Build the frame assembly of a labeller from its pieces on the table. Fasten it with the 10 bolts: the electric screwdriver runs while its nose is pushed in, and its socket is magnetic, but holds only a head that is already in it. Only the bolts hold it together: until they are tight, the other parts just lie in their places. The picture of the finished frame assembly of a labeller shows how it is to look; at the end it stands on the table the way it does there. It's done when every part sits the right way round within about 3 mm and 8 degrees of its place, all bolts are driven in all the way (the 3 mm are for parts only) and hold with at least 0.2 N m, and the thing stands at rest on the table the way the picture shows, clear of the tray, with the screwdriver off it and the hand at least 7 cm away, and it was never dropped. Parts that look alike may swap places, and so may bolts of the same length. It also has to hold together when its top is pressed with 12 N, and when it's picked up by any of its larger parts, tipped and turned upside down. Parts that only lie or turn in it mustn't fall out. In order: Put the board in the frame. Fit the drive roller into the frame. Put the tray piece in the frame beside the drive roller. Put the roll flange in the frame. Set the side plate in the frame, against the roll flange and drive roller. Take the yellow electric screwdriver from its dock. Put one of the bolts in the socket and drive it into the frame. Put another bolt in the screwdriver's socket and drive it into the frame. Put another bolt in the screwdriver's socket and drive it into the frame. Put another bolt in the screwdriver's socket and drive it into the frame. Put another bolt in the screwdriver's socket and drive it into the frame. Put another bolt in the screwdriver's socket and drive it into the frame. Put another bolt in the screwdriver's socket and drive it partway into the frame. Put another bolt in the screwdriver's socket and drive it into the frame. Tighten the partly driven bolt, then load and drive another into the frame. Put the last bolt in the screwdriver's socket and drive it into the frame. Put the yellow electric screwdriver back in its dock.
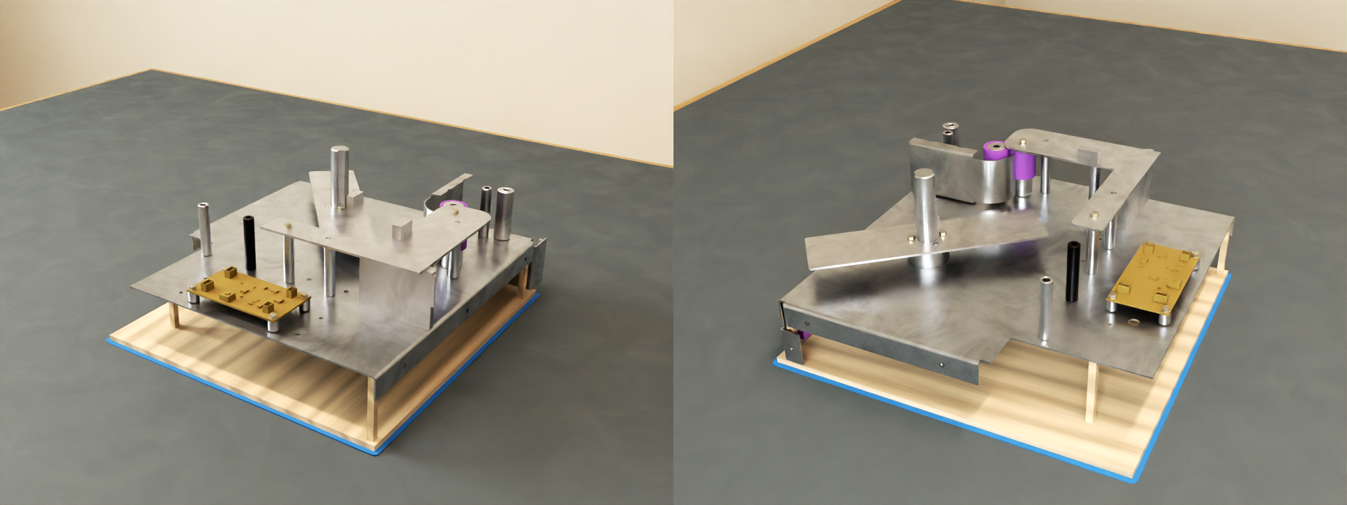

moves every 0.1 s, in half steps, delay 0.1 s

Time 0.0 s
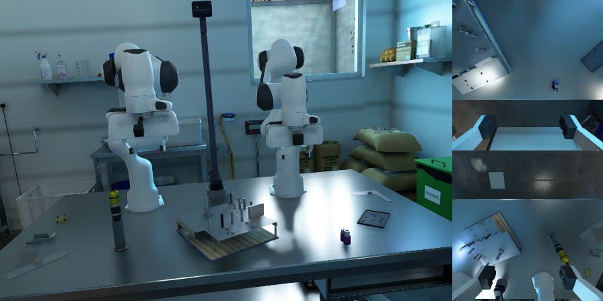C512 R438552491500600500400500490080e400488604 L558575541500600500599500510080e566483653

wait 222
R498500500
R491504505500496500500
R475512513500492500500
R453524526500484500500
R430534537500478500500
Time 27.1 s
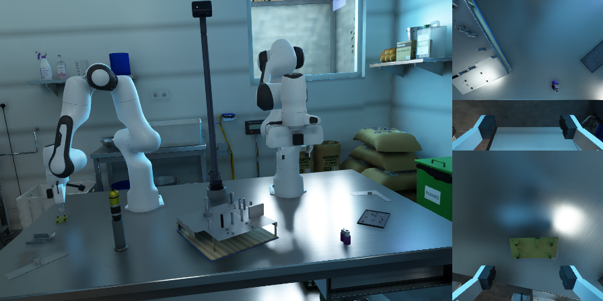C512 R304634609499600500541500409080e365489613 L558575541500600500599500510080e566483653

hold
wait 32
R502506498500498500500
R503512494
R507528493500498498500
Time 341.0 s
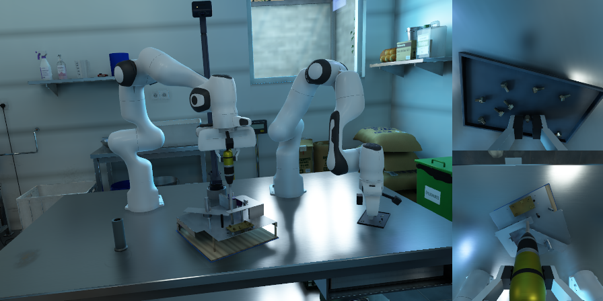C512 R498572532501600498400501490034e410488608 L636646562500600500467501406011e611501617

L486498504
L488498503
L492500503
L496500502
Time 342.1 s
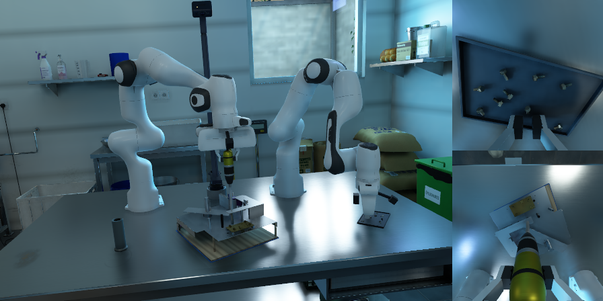C512 R498572532501600498400501490034e410488608 L633645563500600500467501406011e609500618

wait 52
L502502500500502500500
hold
L500504500
L500502500
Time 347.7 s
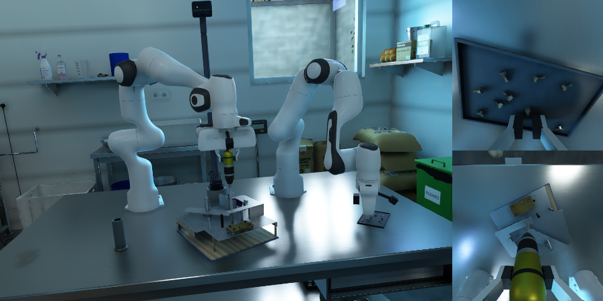C512 R498572532501600498400501490034e410488608 L634646563500600500466501406011e610501617

hold
hold
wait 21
L500502500
L500502500500500500497
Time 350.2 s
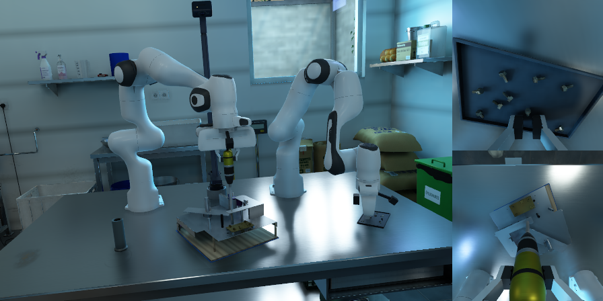C512 R498572532501600498400501490034e410488608 L634646563500600500466501406011e610501617

L500502500500500500509
hold
L500500500500500500497
L500500500500500500497
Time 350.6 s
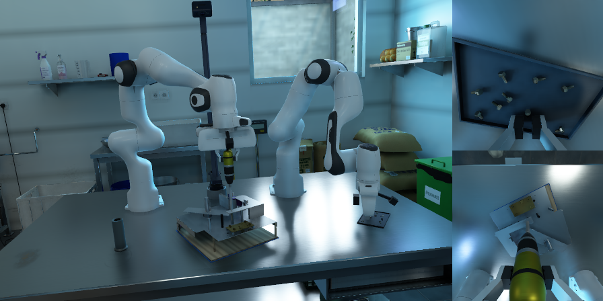C512 R498572532501600498400501490034e410488608 L634646563500600500466501406010e610501617

hold
hold
L500500500500500500497
hold
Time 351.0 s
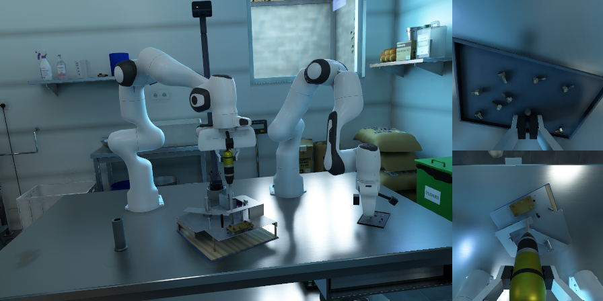C512 R498572532501600498400501490034e410488608 L634646563500600500466501406004e610501617

hold
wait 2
L500498500500500500509
hold
L500500500
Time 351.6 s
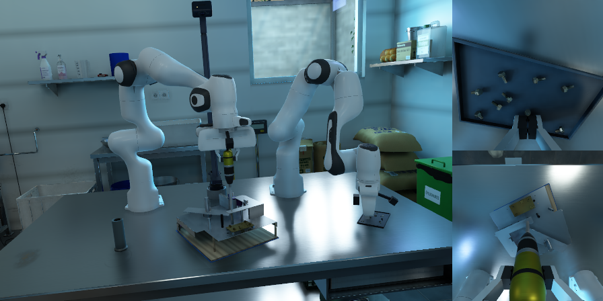C512 R498572532501600498400501490034e410488608 L634646563500600500466501406002e610501617

hold
hold
L500500500500500500509
hold
hold
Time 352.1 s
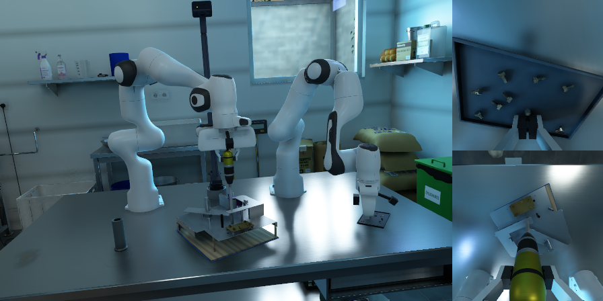C512 R498572532501600498400501490034e410488608 L633646563500600500466501406003e610501617

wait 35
R500504500
R500510500
R500514500
R500514500
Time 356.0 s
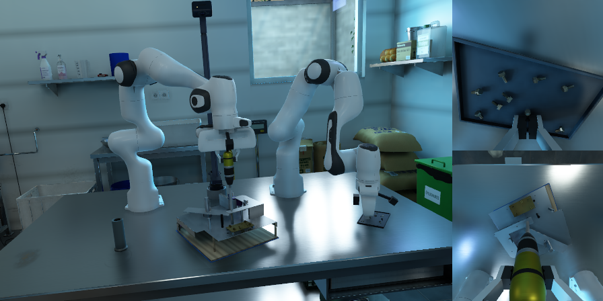C512 R498573532501600498400500490034e411488608 L633646563500600500466501406003e610501617

hold
R500510500
R500512502
hold
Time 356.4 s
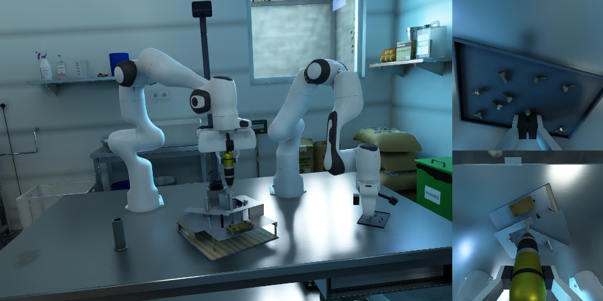C512 R498574532500600498400500490034e411488608 L633646563500600500466501406003e610501617

R500512502
hold
R500514500
hold
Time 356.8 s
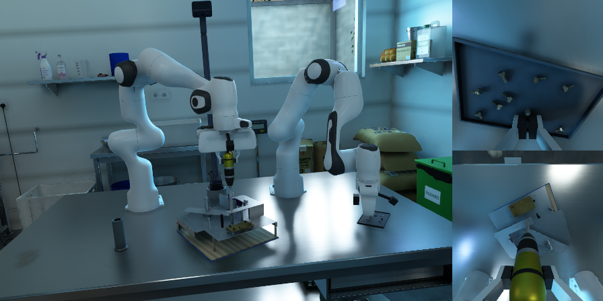C512 R498574532500600498400500490034e411488608 L633646563500600500466501406003e610501617

hold
hold
hold
hold
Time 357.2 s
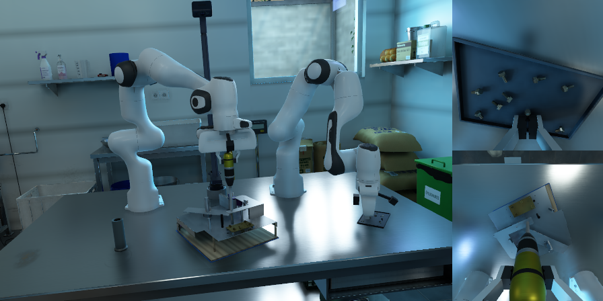C512 R498574532500600498400500490034e411489607 L633646563500600500466501406003e610501617

hold
hold
hold
hold
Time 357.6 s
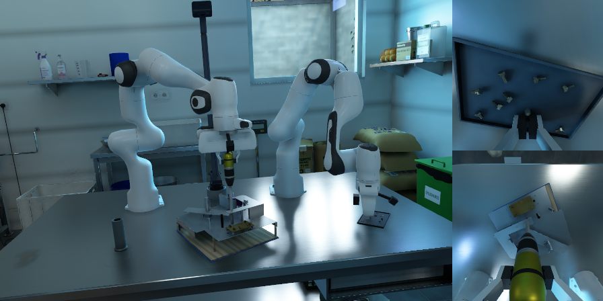C512 R498574532500600498400500490034e411489607 L633646563500600500466501406003e610501617

R498514502
hold
hold
R500512500
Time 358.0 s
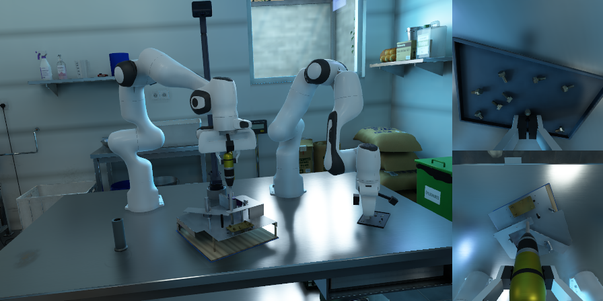C512 R498574533500600498400500490034e411488608 L633646563500600500466501406003e610501617

hold
R500514500
hold
hold
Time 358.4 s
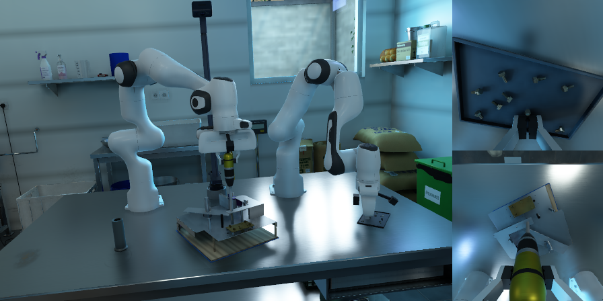C512 R498575532500600499400500490034e411489607 L633646563500600500466501406003e610501617

R498512502
hold
hold
R500512500
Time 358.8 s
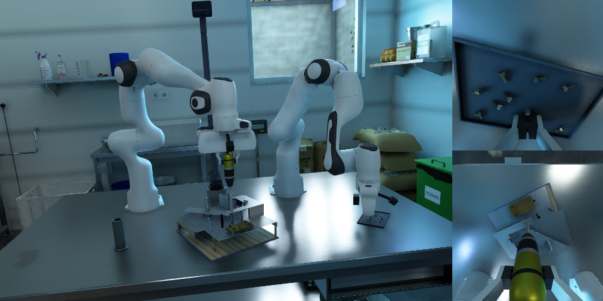C512 R498575532500600498400500490034e411488608 L634646563500600500466501406003e610501617

hold
hold
hold
R500512502
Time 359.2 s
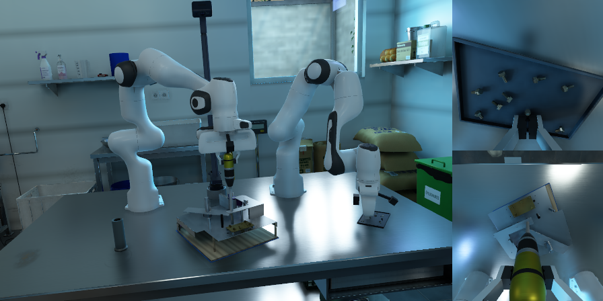C512 R498575532500600498400500490034e411489607 L633646563500600500466501406003e610501617

hold
hold
R498514500
hold
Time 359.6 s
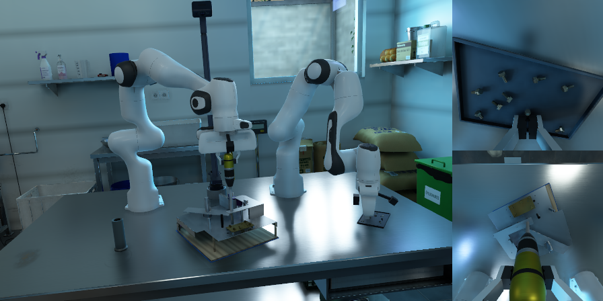C512 R498575532500600498400500490034e411489607 L633646563500600500466501406003e610501617

hold
hold
hold
R500512502
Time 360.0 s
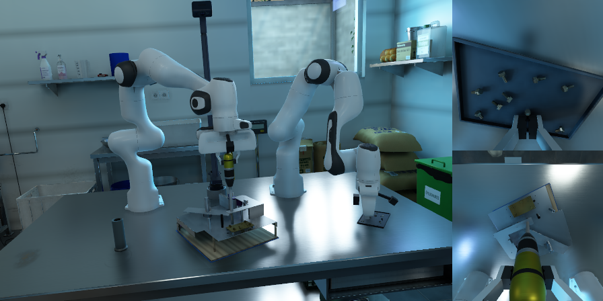C512 R498575532500600498400500490034e411489607 L633646563500600500466501406003e610501617

Re507500505
hold
hold
hold
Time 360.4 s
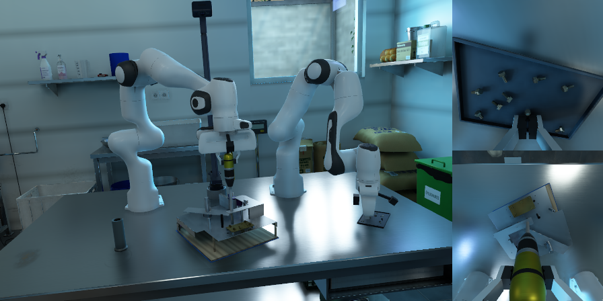C512 R498575532500600498400500490034e412489608 L633646563500600500466501406003e610501617

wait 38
L500498500
L500494500
R498508500 L500486500
R500498500 L494474499500494502500
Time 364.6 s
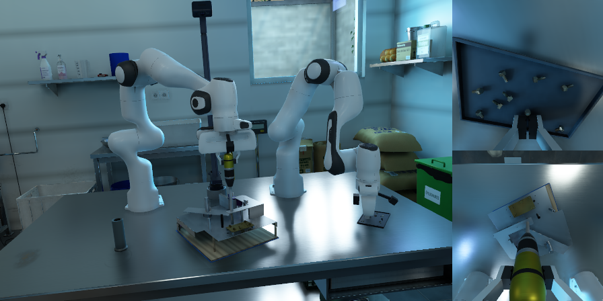C512 R498575532500600498400500490034e412489608 L634646563500600500466501406003e610501617

R500486502 L484460498501486506500
R505470505 L462458499502466514500
R511452511 L439464497505444522500
R533442522 L423472495510428529500
